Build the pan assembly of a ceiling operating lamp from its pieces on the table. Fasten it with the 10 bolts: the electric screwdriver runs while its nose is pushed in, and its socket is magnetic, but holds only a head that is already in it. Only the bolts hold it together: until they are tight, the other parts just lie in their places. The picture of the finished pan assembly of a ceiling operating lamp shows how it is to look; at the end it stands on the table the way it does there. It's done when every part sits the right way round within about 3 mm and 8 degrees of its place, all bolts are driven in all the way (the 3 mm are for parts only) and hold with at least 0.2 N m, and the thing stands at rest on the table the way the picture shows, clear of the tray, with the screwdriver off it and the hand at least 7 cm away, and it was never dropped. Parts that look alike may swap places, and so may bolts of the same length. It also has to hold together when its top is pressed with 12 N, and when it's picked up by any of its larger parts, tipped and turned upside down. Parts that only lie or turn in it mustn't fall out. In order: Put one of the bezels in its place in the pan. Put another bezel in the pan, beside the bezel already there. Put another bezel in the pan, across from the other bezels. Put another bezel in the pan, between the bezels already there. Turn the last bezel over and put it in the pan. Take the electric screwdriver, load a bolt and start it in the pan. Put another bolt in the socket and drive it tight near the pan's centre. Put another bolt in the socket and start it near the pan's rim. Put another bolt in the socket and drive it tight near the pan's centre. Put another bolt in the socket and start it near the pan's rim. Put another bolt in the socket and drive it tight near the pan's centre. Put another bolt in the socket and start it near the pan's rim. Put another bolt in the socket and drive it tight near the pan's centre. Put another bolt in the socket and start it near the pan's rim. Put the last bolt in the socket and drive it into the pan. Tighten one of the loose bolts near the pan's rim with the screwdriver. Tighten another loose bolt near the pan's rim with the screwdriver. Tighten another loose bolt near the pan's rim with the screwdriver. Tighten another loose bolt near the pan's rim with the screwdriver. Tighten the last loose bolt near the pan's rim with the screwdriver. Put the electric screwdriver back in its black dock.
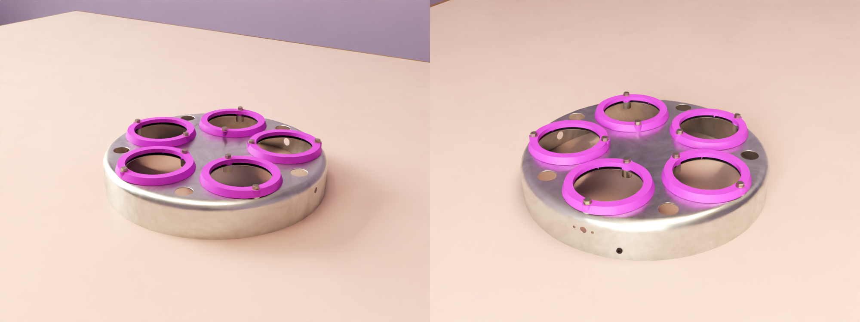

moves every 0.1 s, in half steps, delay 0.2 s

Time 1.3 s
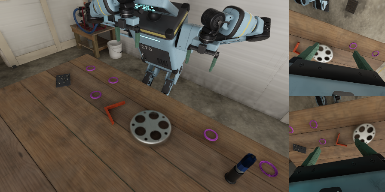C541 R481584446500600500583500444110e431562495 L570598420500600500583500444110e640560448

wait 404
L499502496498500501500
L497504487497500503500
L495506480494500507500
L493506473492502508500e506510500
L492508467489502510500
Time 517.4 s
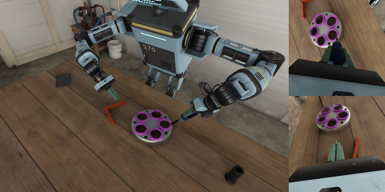C541 R467652416564563457444500417002e401609510 L556637374459587527590535525033e639583406

L471468509498506501500
L452470518495510503500
L436472525495514505500
L422472531495516505500e459478467
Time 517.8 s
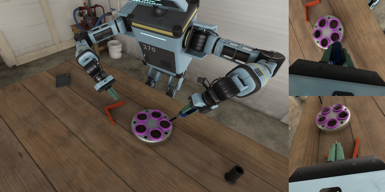C541 R467652416564563457444500417002e401609510 L551631375459587527591536521033e638582405

L412472537492516506500
L409474538492516506500
L411476541493516504500e437478463
L409472540492516506500
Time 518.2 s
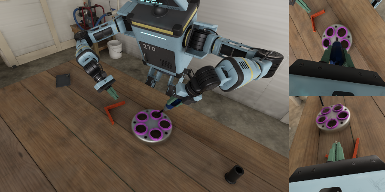C541 R467652416564563457444500417002e401608510 L534625382459587527591541508033e629578398

L409474538492516506500e428474467
L409478538494516507500
L409472538492516506500
L411474539493516504500e417474478
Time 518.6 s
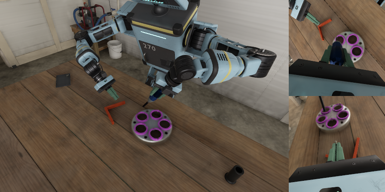C541 R467653416564563457444501417002e402608510 L514621391459587527590544495033e615573390

Re494500498 L414476537492516506500
L421482533494514507500e424480490
L435492528495512503500
L447488521495508505500
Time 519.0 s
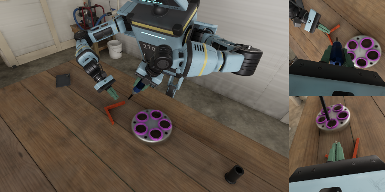C541 R467653416564563457444501417002e401607510 L495616399459587527587546481033e596569385

L464502518497506503500
L479506511
L490504506
L497502503
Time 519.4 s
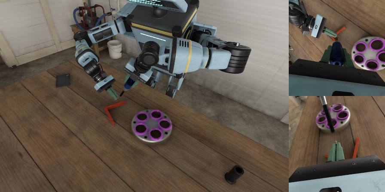C541 R467652416564563457444500417002e401608509 L485615403459587527584547475033e585567384

hold
hold
hold
hold
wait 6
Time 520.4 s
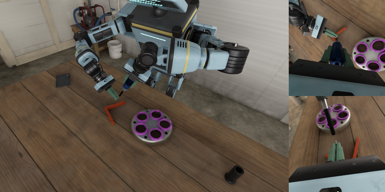C541 R467652416564563457444500417002e401608509 L484616404459587527584548475033e583567384

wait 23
R500498500
R505490497
R512482493 L500498500
R512480493
R507484496
R505488497
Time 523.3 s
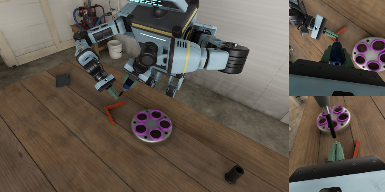C541 R468650415564563457444500417002e401607508 L484616404459587527584548475033e583567384

R505492497
R502496499
R501496498
hold
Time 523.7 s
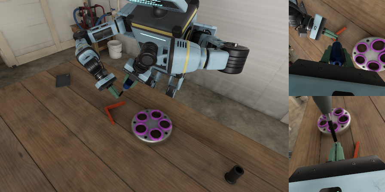C541 R469648414564564457444500417002e401606507 L484616404459587527584547475033e583567384

hold
hold
R502498501
hold
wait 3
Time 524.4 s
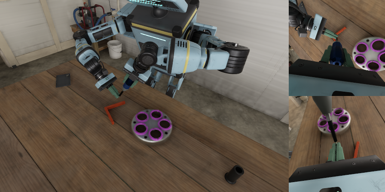C541 R469648414564564457444500417002e401606507 L484616404459587527584547475033e583567384

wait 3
R501498498
R501500498
R501500498
hold
R500498500
hold
hold
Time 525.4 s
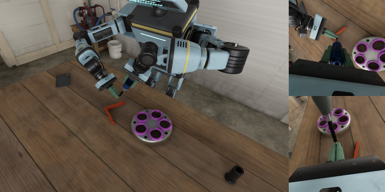C541 R469648414564564457444500417002e401606507 L484616404459587527584547475033e583567384

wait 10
L500500500504494499500
L499500502512476493500
R500496500 L499500502520458487500
L499500502525450484500e499484504
R500498500 L502500501522456485500
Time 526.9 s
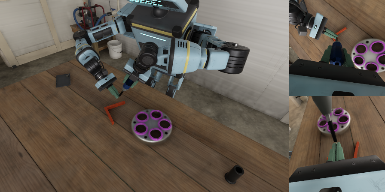C541 R469648414564564457444500417002e401606507 L484616404459587527587546484033e583567384

L502498501512476493500
L500498500505492497500
hold
L499500502
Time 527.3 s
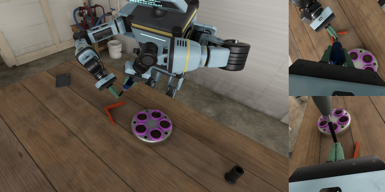C541 R469647414564563457444500417001e401606507 L484616404459587527591538516033e584564385

hold
hold
hold
hold
hold
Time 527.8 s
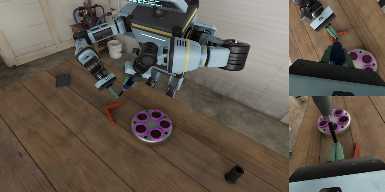C541 R469647414564563457444500417001e401606507 L484616404459587527591538517033e583564385

hold
hold
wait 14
R500500500500500500514
R500502500500500500509
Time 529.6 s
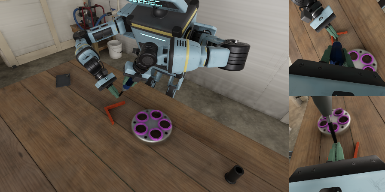C541 R469647414564563457444500417001e401606507 L484616404459587527591538517033e583564385

hold
R499498502 L502496499
R495492503 L505492497
R487488511502502501500 L515490491497500497500
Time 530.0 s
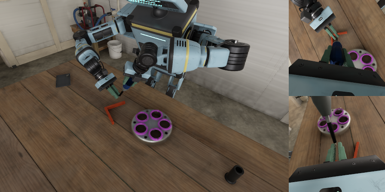C541 R469647414564563457444500417010e401606507 L484616404459587528591537517033e583564385

R477488519506504500500 L526492486495498495500
R461490529513506497500 L540498481494498490500
R449492538519510497500e486476540 L557502473492498483500
R437496550526516496500 L569508464487496478500
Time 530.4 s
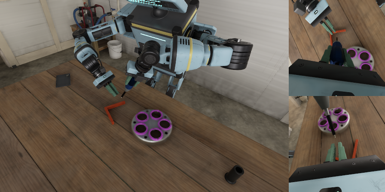C541 R465645417564565458442503418010e399605509 L488615402462589525592535517033e585563385

R429504558534520495500 L581514459484496475500
R421516564541522494500 L589522459485496471500
R417514563543526495500 L590518455483494471500e536488512
R416516567544528497500e490474547 L583522460484494473500
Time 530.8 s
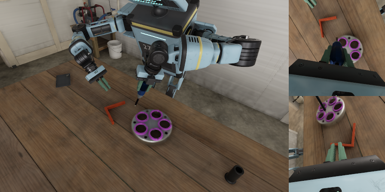C541 R451645428561571465433522429010e396600520 L504618394477596515596521517033e592561386

R416518569544528499500 L571522467485496478500
R415512565541530500500 L554520475488498482500
R416520567544530499500 L540528481493498488500
R415512565543530501500 L524522488496498493500
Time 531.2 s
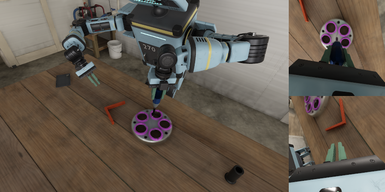C541 R433649443557579476421543456010e394595530 L521623386495600503598505519033e599558388

R419514566543530503500 L512518495
R417514565540532506500 L502514501
R417516565539532508500e499484520 L500508500
R416514567541534509500 L500502500
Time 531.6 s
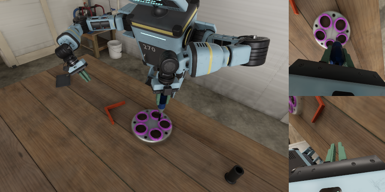C541 R415652457552585489415551490010e393593537 L525628384500600501598500520033e601561388

R416512567539534508500
R416514569539534510500
R416516567538532512500
R417514565536534513500
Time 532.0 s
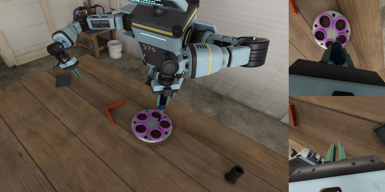C541 R396655472546589502414544527010e393590542 L525629384499600501598500520033e601561388

R416514567535534515500e499492496
R419516566535532517500
R422516560533530517500
R434522553527528515500
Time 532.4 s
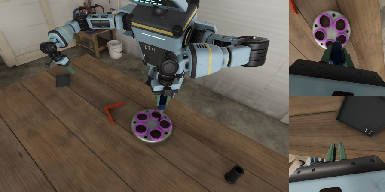C541 R378658486539591516422524558010e393589542 L525629384499600501598500520033e601561388

R448526542521522514500
R463532530516514510500
R477536517511508507500
R487536509505504503500
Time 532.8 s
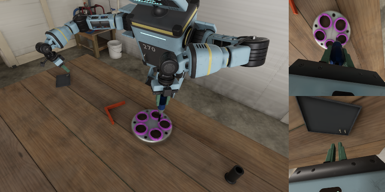C541 R365663497534590526434504575010e393590539 L525629384500600501598500520033e601561388

R495530503
R500524500
R500516500
R500510500
